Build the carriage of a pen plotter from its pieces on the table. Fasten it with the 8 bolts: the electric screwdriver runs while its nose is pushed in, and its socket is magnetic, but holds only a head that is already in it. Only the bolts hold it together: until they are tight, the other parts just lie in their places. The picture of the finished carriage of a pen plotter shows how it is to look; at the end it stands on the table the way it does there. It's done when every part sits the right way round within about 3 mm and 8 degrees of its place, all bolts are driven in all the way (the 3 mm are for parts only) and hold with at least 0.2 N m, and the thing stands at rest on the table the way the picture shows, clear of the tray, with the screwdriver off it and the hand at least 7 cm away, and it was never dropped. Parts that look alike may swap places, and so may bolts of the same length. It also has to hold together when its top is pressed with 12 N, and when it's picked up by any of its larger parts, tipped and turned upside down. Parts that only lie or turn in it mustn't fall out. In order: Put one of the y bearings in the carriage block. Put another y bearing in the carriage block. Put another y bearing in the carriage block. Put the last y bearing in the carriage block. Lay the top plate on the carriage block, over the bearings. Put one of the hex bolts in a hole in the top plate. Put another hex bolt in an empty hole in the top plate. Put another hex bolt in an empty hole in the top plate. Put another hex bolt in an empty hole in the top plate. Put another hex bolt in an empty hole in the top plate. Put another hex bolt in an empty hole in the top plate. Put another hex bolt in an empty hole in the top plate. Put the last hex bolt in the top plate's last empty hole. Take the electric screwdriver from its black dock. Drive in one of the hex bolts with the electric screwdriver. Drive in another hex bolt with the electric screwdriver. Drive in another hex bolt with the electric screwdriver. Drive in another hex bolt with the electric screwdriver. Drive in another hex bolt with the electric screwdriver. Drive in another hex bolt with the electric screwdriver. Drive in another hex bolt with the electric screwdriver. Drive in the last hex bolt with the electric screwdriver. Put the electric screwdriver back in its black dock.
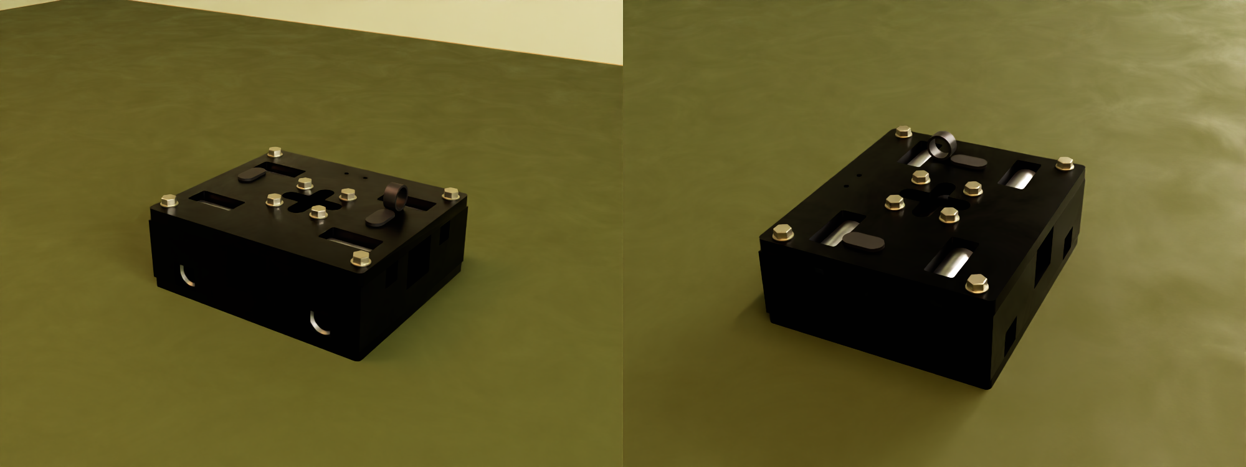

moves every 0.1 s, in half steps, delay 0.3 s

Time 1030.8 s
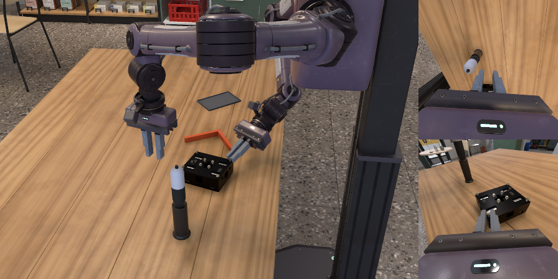C532 R511710553434542438432500573008e557634654 L464664491500600500410500543020e507571435

hold
hold
hold
hold
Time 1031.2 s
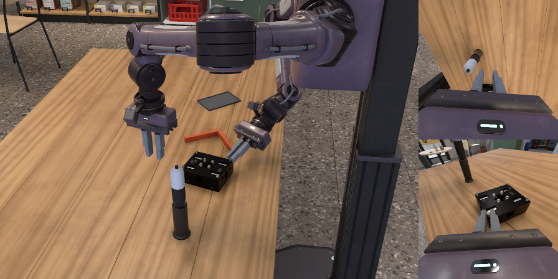C532 R511710553434542438432500573008e557634654 L464664491500600500410500543020e507571435

hold
R504500499500500500515
R504500499500500500506
hold
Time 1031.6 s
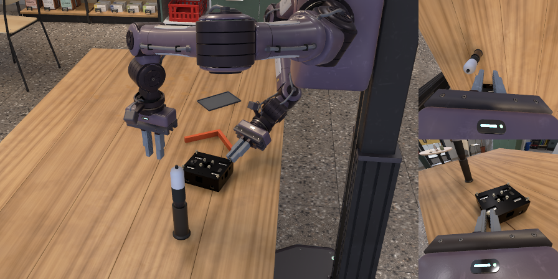C532 R511710553434542438432500573008e557634654 L464664491500600500410500543020e507571435

hold
hold
hold
hold
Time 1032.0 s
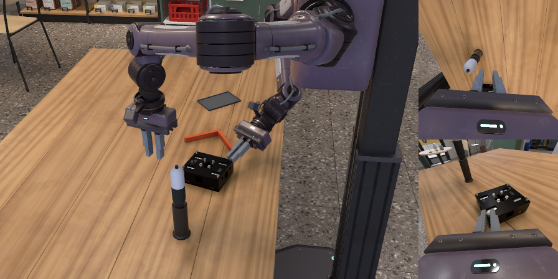C532 R511710553434542438432500573009e557634654 L464664491500600500410500543020e507571435

hold
hold
hold
hold
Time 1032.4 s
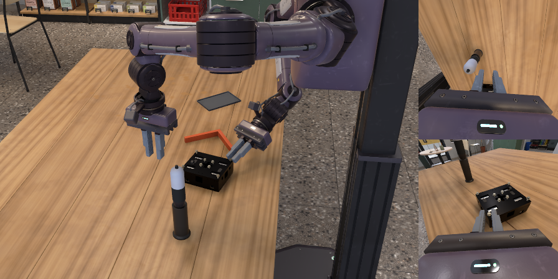C532 R511710553434542438432500573014e557634654 L464664491500600500410500543020e507571435

hold
hold
hold
hold
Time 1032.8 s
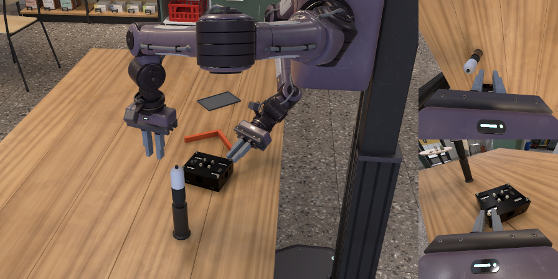C532 R511710553434542438432500573014e557634654 L464664491500600500410500543020e507571435

hold
hold
hold
hold
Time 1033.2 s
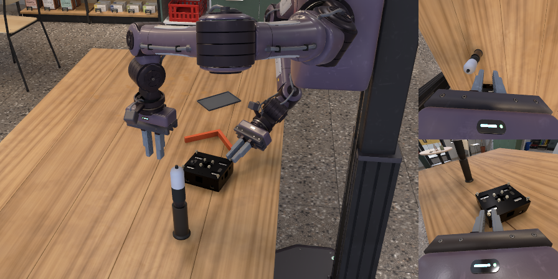C532 R511710553434542438432500573014e557634654 L464664491500600500410500543020e507571435

hold
hold
hold
hold
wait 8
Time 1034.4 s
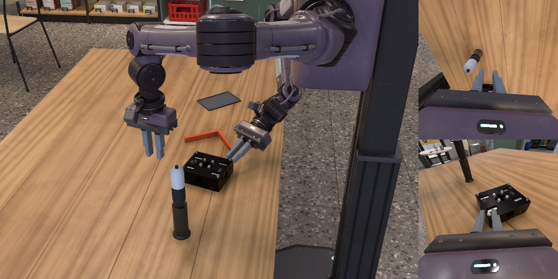C532 R511710553434542438432500573014e557634654 L464664491500600500410500543020e507571435

hold
hold
hold
hold
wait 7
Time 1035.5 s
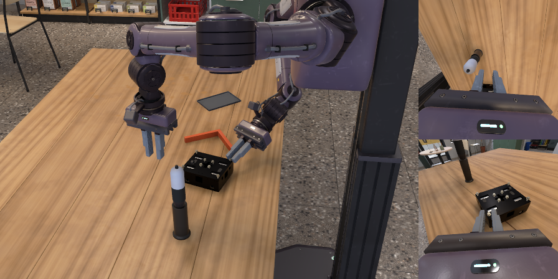C532 R511710553434542438432500573014e557634654 L464664491500600500410500543020e507571435

hold
hold
hold
hold
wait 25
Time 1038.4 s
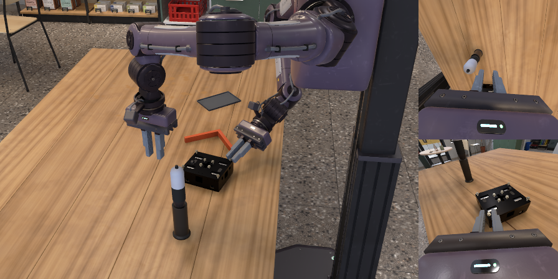C532 R511710553434542438432500573014e557634654 L464664491500600500410500543020e507571435

hold
hold
hold
hold
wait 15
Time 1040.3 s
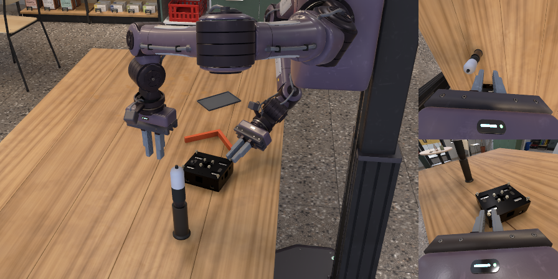C532 R511710553434542438432500573014e557634654 L464664491500600500410500543020e507571435

hold
hold
hold
hold
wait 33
